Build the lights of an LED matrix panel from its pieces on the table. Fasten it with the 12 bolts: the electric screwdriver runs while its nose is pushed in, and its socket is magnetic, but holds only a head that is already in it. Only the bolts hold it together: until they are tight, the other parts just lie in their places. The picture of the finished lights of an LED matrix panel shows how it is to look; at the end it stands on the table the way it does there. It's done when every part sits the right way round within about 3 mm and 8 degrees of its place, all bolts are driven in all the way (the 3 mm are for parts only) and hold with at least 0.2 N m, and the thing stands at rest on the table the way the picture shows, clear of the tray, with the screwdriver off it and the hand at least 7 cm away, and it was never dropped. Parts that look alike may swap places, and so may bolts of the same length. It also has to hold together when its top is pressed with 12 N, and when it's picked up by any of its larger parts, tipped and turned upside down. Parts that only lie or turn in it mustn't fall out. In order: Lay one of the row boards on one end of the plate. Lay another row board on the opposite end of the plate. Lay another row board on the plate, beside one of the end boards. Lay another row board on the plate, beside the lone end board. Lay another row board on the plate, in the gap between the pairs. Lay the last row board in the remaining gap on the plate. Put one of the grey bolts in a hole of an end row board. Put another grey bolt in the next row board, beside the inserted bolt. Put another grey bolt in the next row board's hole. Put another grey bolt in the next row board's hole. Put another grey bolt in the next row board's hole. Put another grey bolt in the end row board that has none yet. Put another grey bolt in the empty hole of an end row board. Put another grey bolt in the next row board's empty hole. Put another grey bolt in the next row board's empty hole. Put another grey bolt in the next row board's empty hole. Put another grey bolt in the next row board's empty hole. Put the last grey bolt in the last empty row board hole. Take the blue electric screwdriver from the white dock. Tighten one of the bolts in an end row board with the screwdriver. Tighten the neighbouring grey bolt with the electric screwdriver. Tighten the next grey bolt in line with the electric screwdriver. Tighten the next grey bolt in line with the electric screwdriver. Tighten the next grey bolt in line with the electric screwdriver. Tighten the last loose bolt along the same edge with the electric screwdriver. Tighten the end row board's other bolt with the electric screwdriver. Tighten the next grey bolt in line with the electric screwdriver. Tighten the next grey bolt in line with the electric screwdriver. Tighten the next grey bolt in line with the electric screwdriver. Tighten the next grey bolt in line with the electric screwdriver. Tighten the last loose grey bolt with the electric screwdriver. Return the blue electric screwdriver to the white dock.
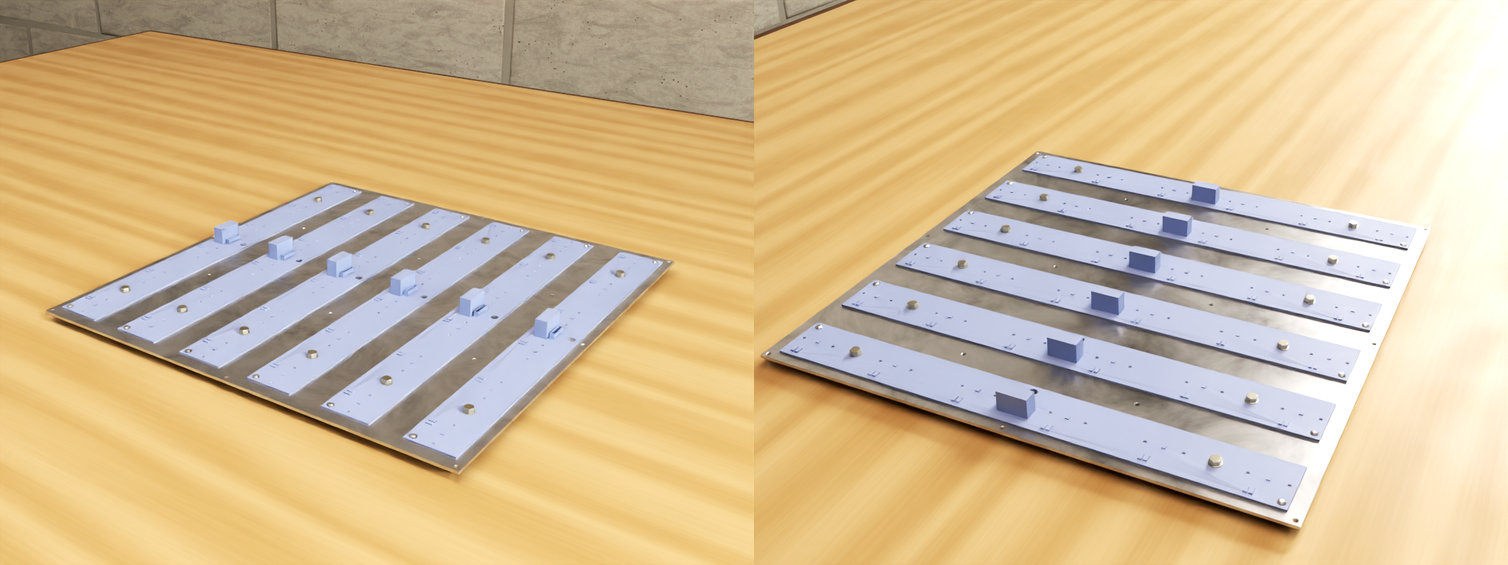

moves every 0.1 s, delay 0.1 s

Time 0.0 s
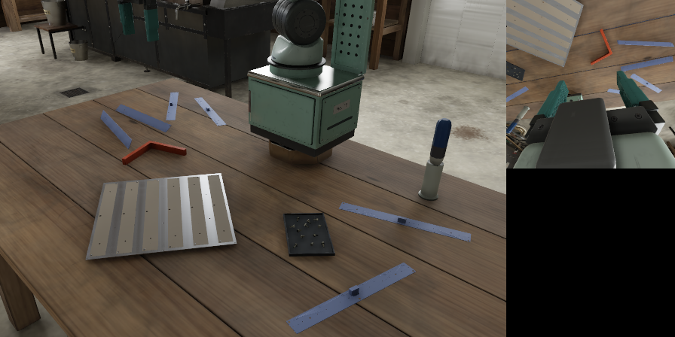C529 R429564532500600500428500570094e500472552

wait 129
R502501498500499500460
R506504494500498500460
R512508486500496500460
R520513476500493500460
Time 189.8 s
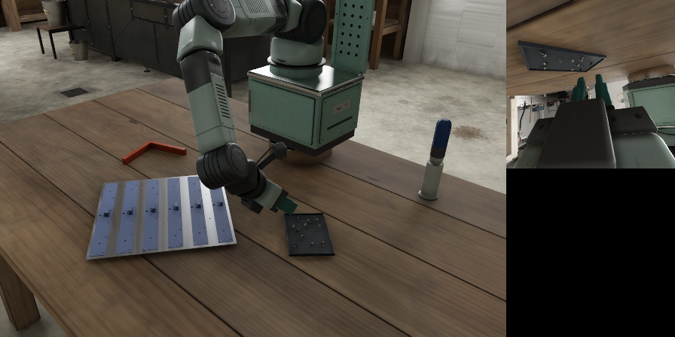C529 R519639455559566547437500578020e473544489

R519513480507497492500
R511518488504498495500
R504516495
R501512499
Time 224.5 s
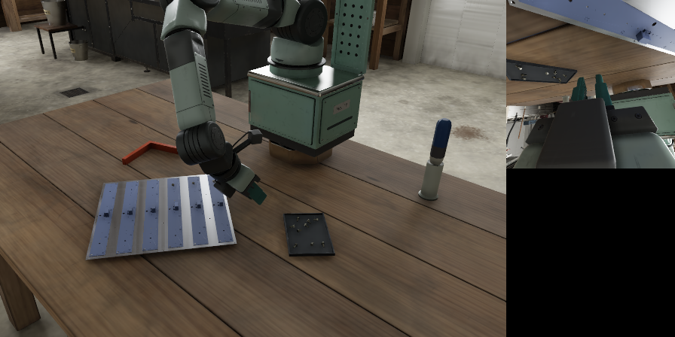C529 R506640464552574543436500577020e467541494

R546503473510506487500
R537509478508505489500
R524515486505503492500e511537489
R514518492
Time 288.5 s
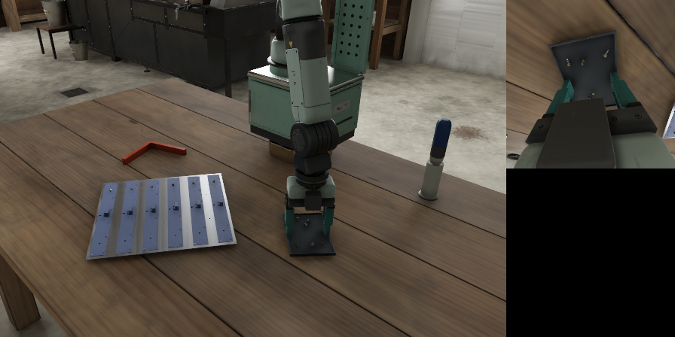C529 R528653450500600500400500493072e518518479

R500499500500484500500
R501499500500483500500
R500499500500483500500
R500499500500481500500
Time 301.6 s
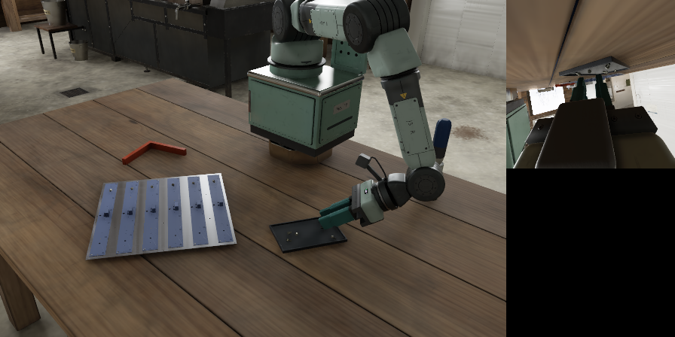C529 R536647455418555517480500402021e557544475

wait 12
R500500500500500501491
R499500500500502501500
R499501499500503500500
R499501499500503500500
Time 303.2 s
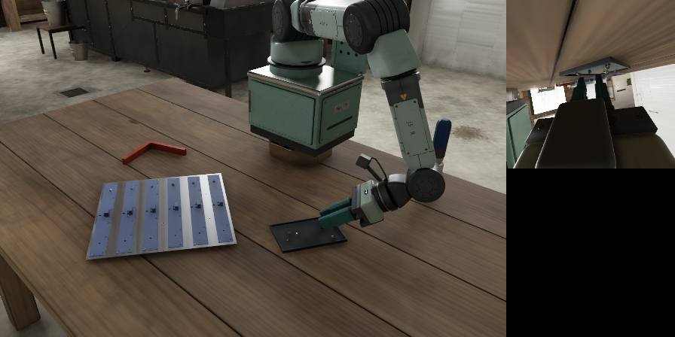C529 R536647455418555519477500403012e557545474

R499501500500503500500
R499502500
R500503500
R500504501
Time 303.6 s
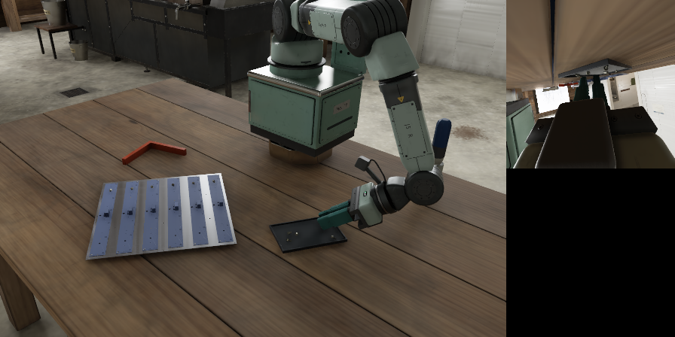C529 R536648455419555521475500403012e556546474

R500505501
R500504500
R500504500
hold
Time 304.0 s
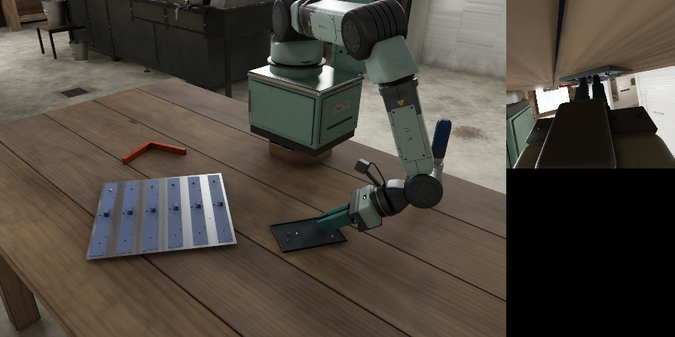C529 R536650455419555521475500403012e556547474

R501502500
hold
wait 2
R500502500500500499488
hold
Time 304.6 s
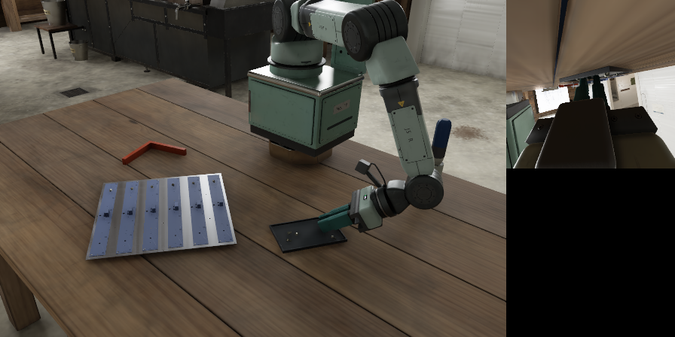C529 R536650455419554521475500403012e557548474

hold
hold
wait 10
R499499501
R499492501
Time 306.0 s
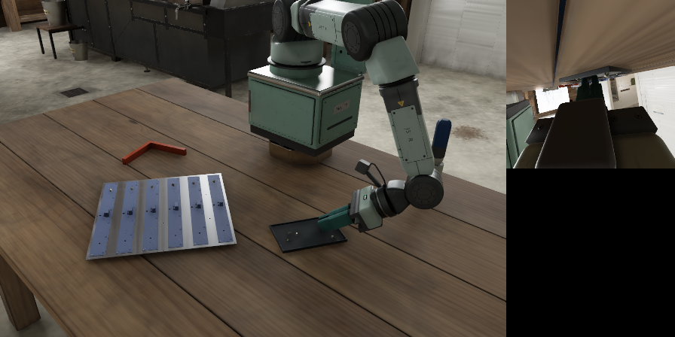C529 R536650455419554521475500403006e557548474

R494482500500500499500
R485474499499500497500
R472476497498500494500
R458486495498500491500
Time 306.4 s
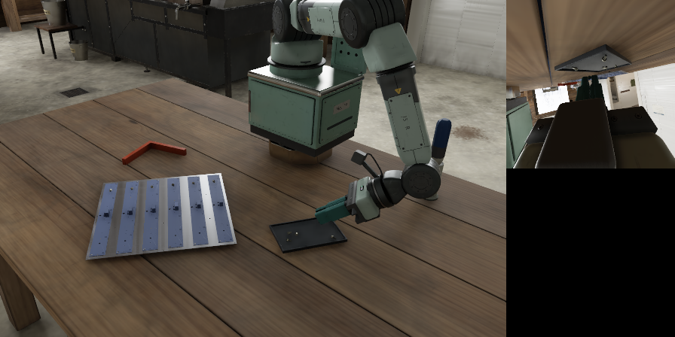C529 R533643455420557520475500403006e553540474

R449494494498500489500
R447498493497500488500
R448500493497500488500
R449501493497500488500
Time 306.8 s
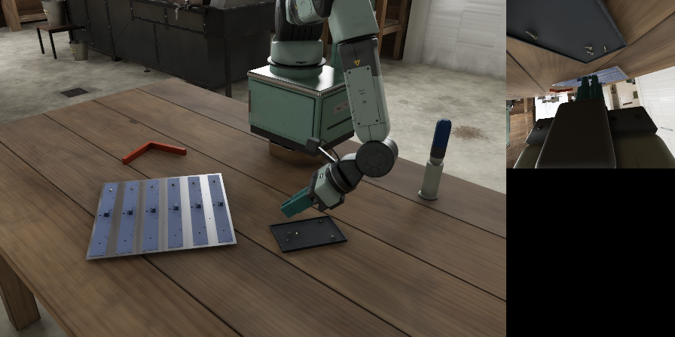C529 R513639452430569518475500403006e536526475

R451501493497500489500e452486508
R449500493497500488500
R452500492497500488500
R450500493497500489500
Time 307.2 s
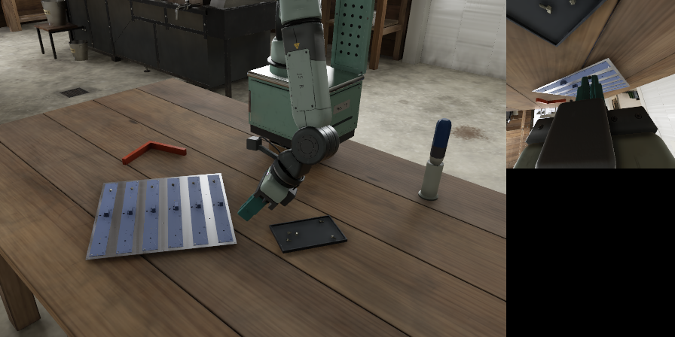C529 R490640449443581515475500403006e515520478

R450500494496500489500
R449501495496500488500
R450502494497500488500
R449502494497500488500
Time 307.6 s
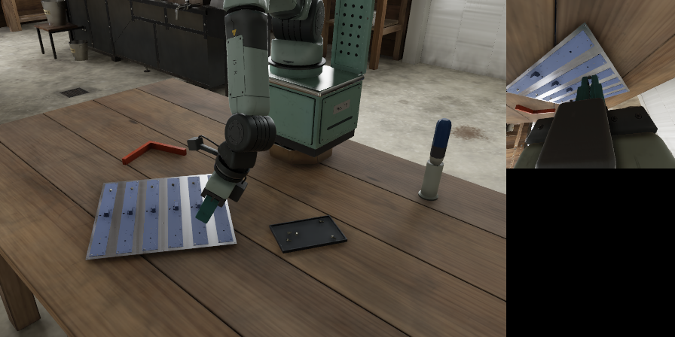C529 R468640447458590510475500403006e494519485

R450501494497500489500
R449501494497500489500
R447501494497500488500
R449501493497500488500
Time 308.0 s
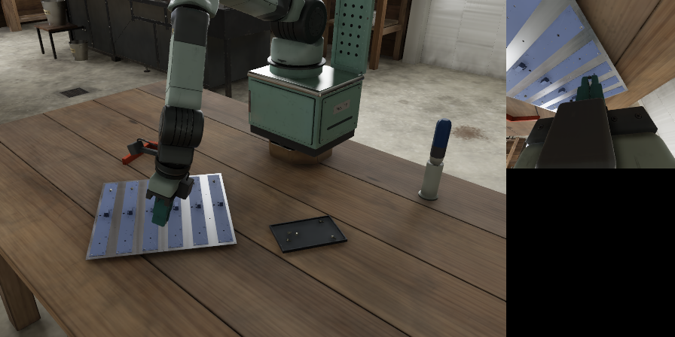C529 R446640444475597507475500403006e472525496

R451502492497500489500
R452505494497500489500
R458509496497500491500
R468514497497500494500
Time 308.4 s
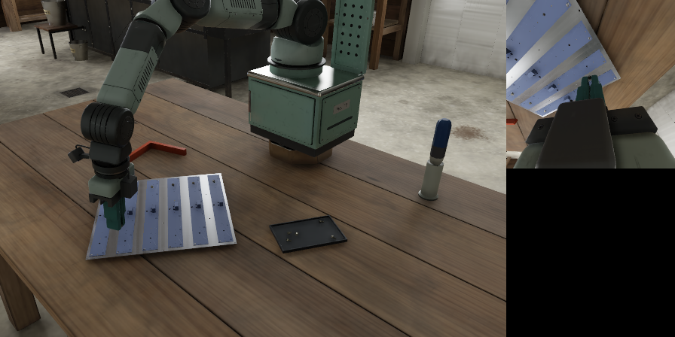C529 R424642441493600503475501403006e458543504

R480516498498500496500
R491514499
R498509499
R499505499
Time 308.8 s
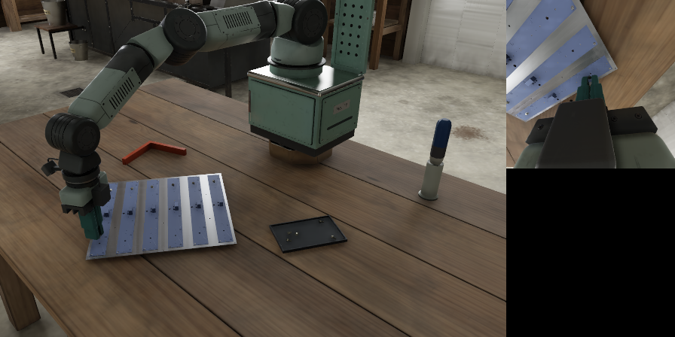C529 R414648441500600500475500403006e457559503

hold
hold
hold
hold
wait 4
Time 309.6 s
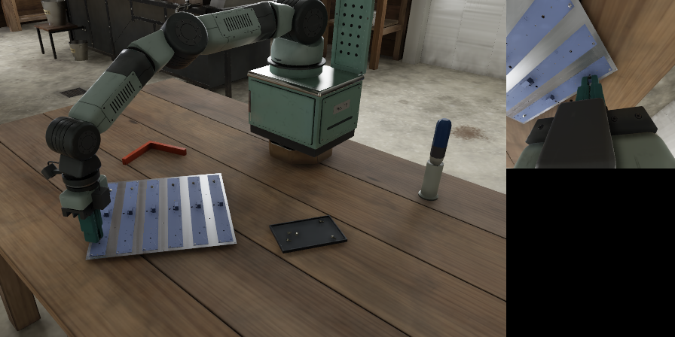C529 R414649440500600500475500403006e457560503

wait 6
R500501500
R500503499
R501504499
R501503500
R500502500
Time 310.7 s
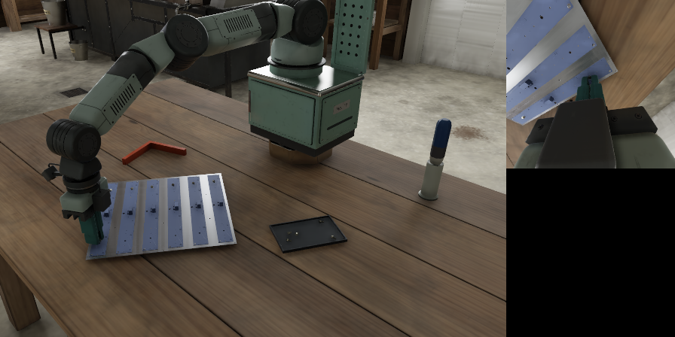C529 R414650440500600500475500403006e458561502

R499503500
hold
hold
hold
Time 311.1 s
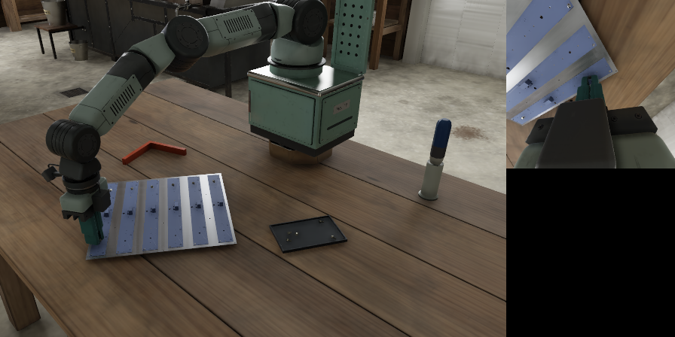C529 R414650440500600500475500403006e458561502

hold
hold
hold
R500502501
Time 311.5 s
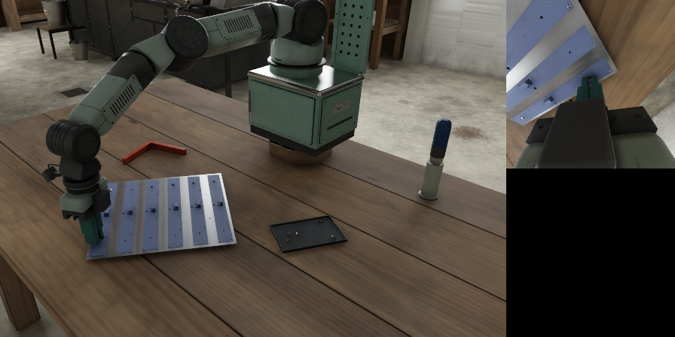C529 R414650440500600500475500403006e458561502

R500500501
hold
R500500500
R500502500
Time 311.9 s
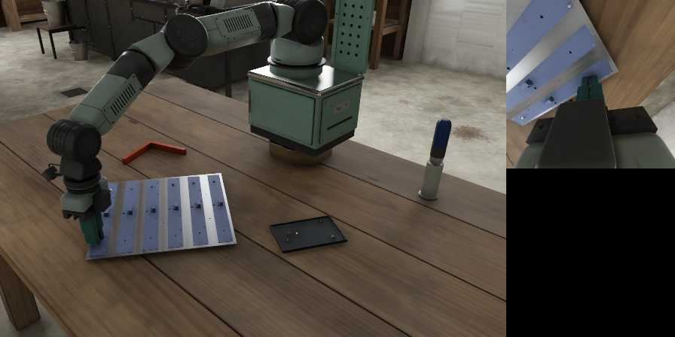C529 R414650440500600500475500403006e457561502

hold
R500501500
hold
hold
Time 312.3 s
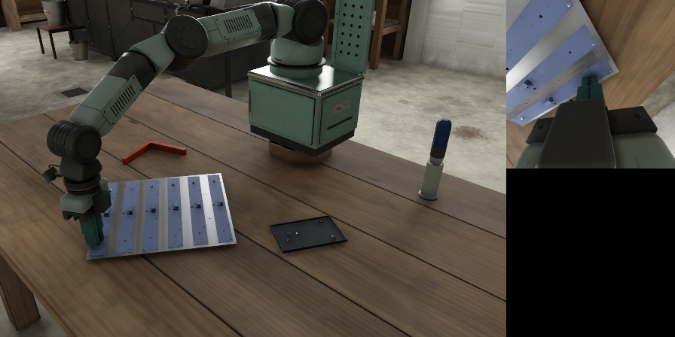C529 R414651440500600500475500403006e457561502

hold
hold
R500500500500499500515
R500500500500499500512
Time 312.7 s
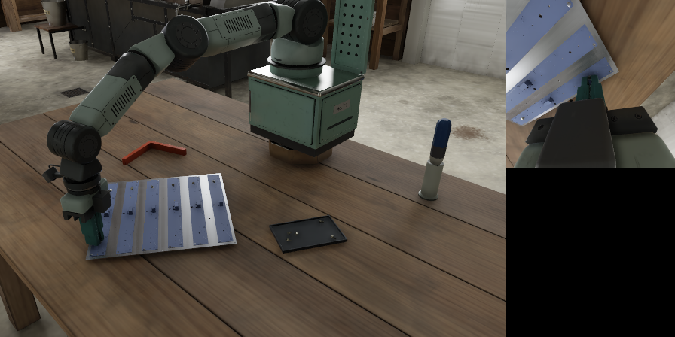C529 R414651440500600500475500403006e457561502

R500500500500500500500
hold
hold
hold
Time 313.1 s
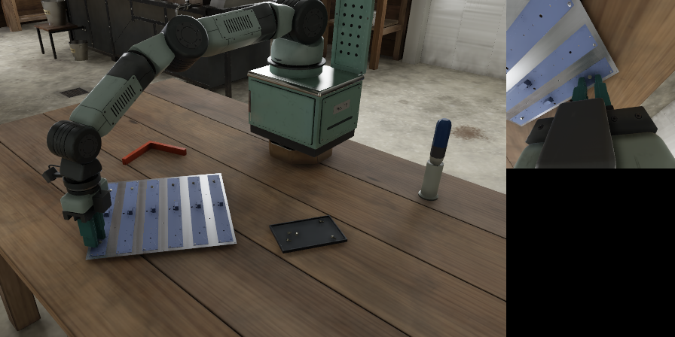C529 R414651440500600500475500403018e457561502

hold
hold
hold
hold
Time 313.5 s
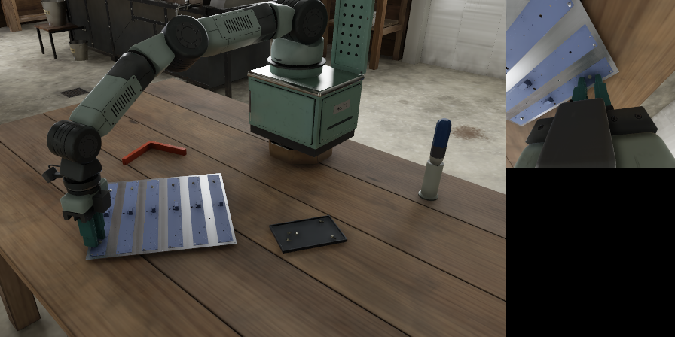C529 R414651440500600500475500403018e457561502

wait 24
R500495500
R501488500500501500505
R506481501500505502500
R513479502501510503500
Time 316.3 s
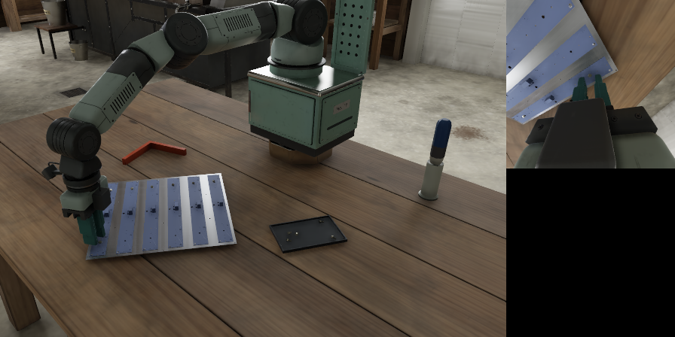C529 R414647440499600500474500404019e457555503

R518484503502515504497
R521492503503517505500e506472498
R522496503503518506500
R522498503503518505500
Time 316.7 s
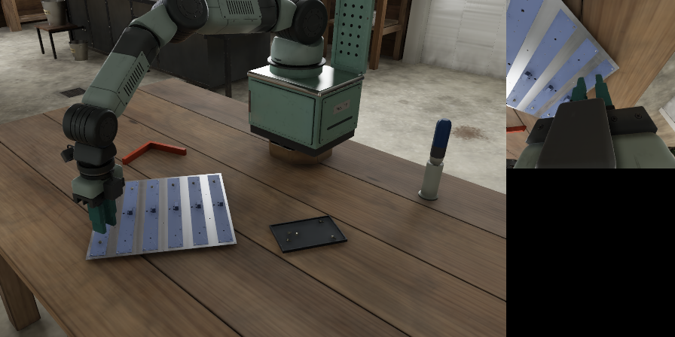C529 R421642441494600503456500410020e458544503

R522499503504518505500
R523499503504518505500
R523499503504518505500
R522499502505518504500
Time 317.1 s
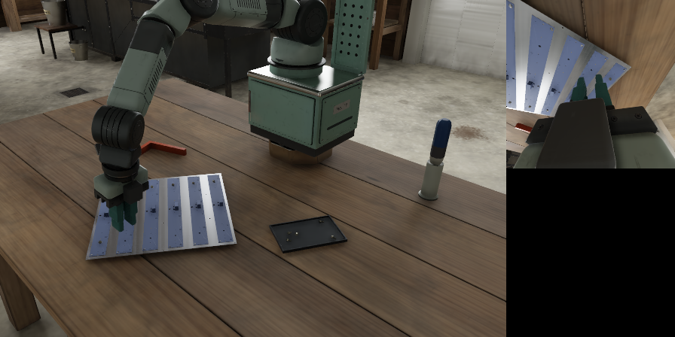C529 R432641443487598512431499428020e466536497

R522500501505518503500
R523500501505518503500
R523499502506518503500
R523499502506518503500
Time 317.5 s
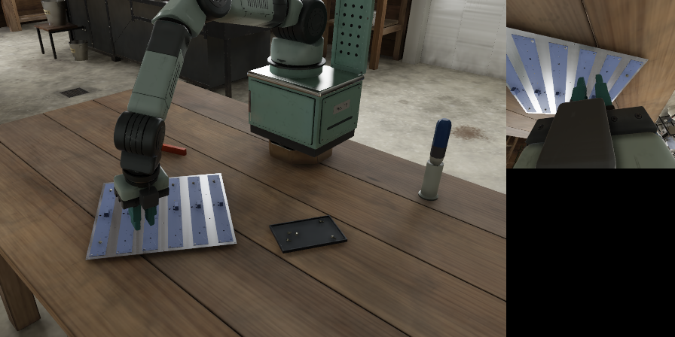C529 R441641443486597521415500447020e472535492

R525499501506519502500
R524499501506518502500
R523499502506517502500
R524500501506518501500
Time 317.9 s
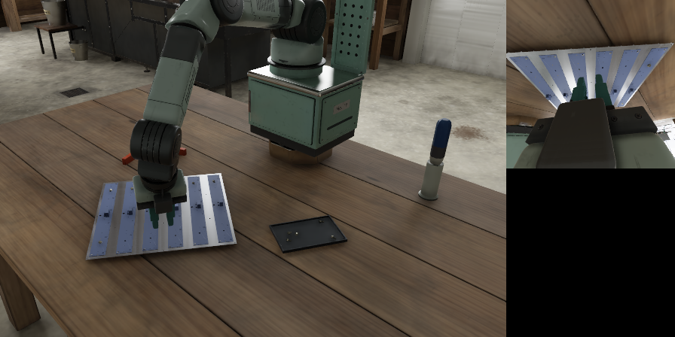C529 R451640444490594533404500472020e478537487

R524500501506518501500
R523500501506518500500
R523499500507518499500
R522499500507518499500
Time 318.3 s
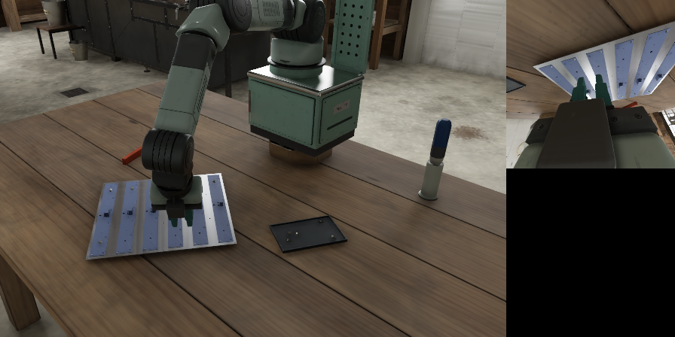C529 R462640444499590543400500499020e482541483

R524499500506518499500
R524499501506518499500
R523499500506518498500
R523500500506518498500
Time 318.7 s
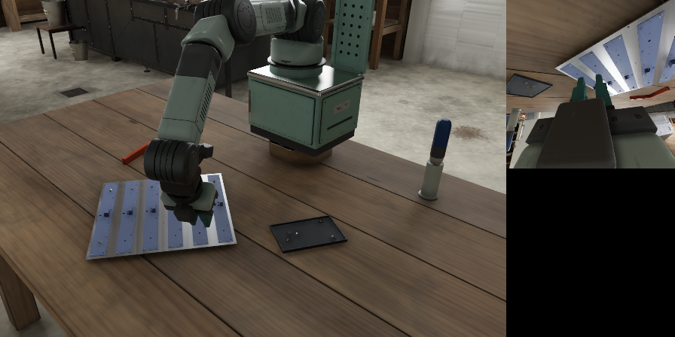C529 R473640444516585550405500530020e485547481

R523500499505518498500
R523500499505518497500
R522500499506518496500
R522500499505518496500
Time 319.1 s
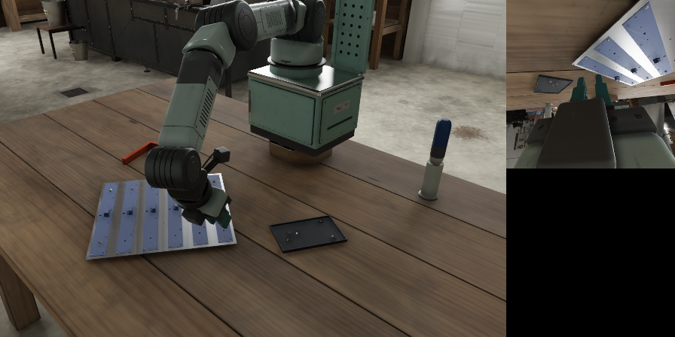C529 R482640444530581550415500552020e484549481

R523500499505518496500
R521500500504518495500
R521500500504518495500
R521499499504518495500e488496508
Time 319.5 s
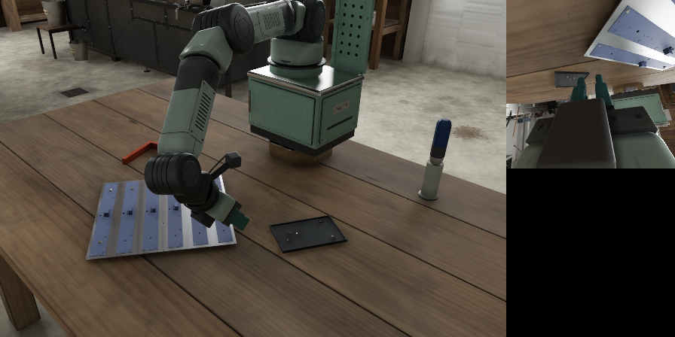C529 R492640444549574546432500573020e482550482

R522499499503518495500
R521500500503518495500
R521500500503518494500
R521499499502518494500
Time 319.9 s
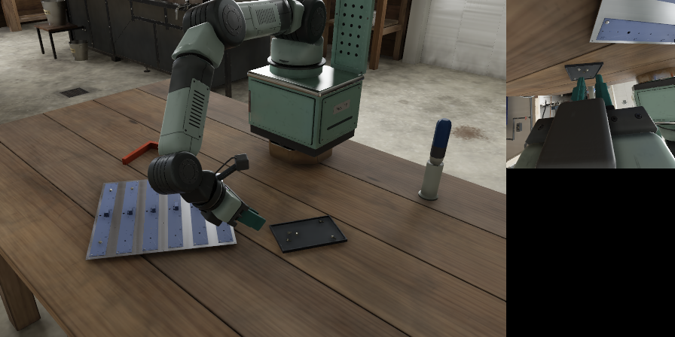C529 R501640443565568534454500589020e478548485

R520499498501518494500
R521499499501518494500
R520502500501518494500
R520504500501518494500
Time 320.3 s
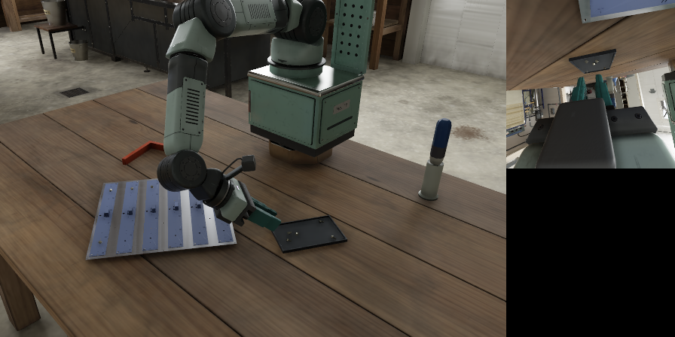C529 R511639443578561516480500598020e472545489

R515510500501514495500
R510516501500509496500
R505517501500505498500
R502513500
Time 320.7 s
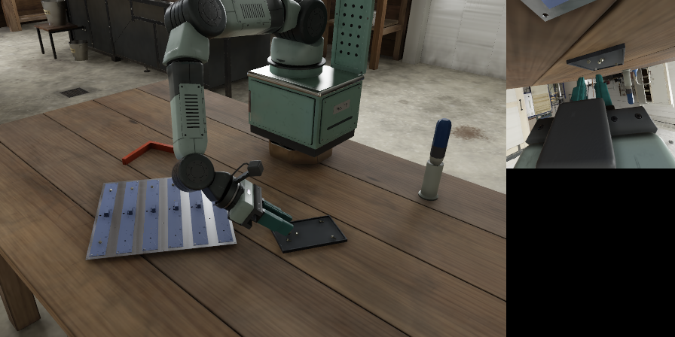C529 R517644443584555500500500600020e467547493

R501507500
R500503500
hold
hold
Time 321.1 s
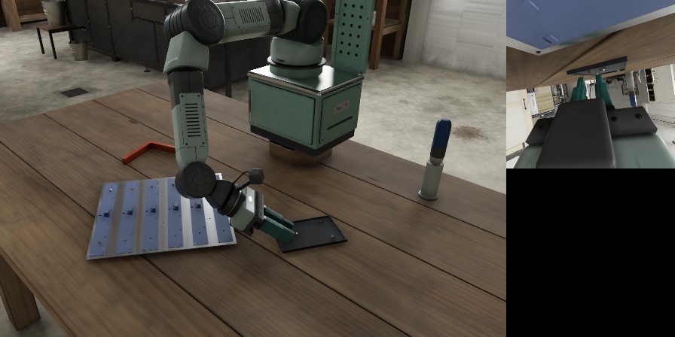C529 R518647443584554498502500600020e467550493

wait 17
R501500500500501500492
R502500501500504500500
R502500500500505500500
R501500500500505500500
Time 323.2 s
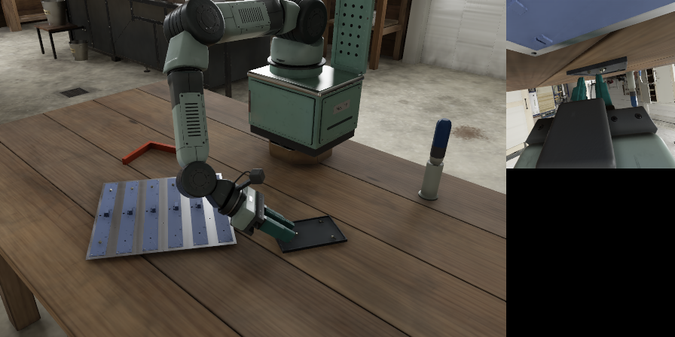C529 R518647443584555496505500600018e466550493

R501501500499504500500
R501502500
R501503500
R500504499
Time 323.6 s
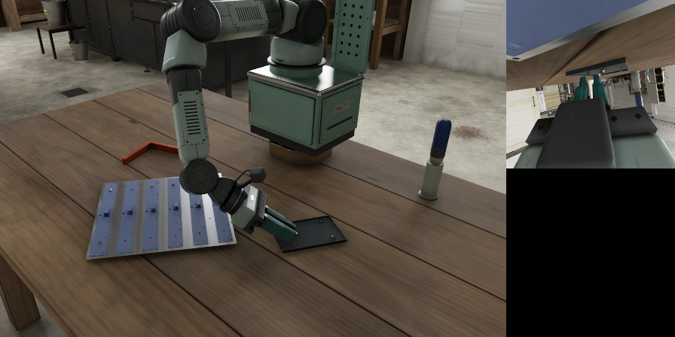C529 R519648443583555491510501600012e465549495

R499505500
R500504500
R500503500
hold
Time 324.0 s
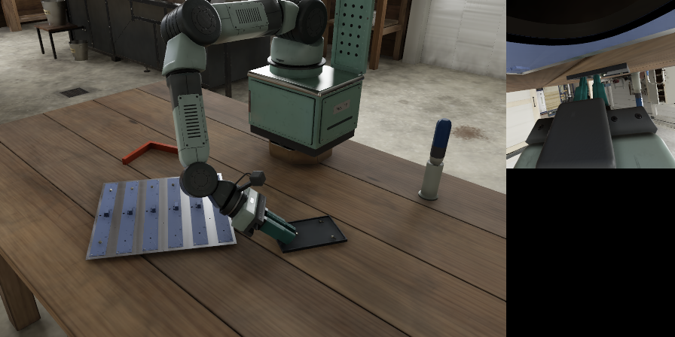C529 R519650443583555491510501600012e465551495

hold
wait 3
R501501500500500500488
hold
hold
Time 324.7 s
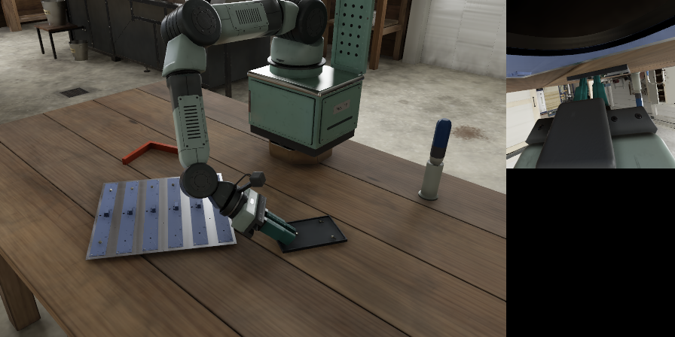C529 R519650443583554492510500600009e465551495

hold
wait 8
R500497500
R500491500
R494483499501502502500
